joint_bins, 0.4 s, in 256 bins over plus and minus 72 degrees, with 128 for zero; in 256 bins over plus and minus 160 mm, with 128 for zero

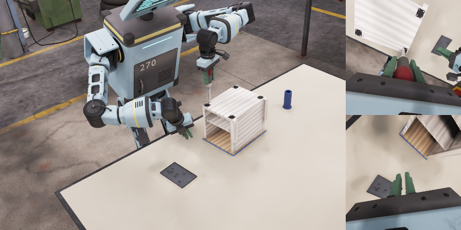R joints 81 38 -72 98 -95 74 -94, 488 -113 162, -1 41 -91, 53 77 35, 11. L joints 124 26 -94 106 -74 90 94, 418 77 344, -1 1 -100, 26 -97 -1, 36. Torso joints 475. Base. Camera 1652 -917 1272, -69 44 -57, 59 80 -10

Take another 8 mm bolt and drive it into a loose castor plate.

131 121 117 111 118 132 71 25 128 128 128 128 128 128 128 60 128 128 128 128
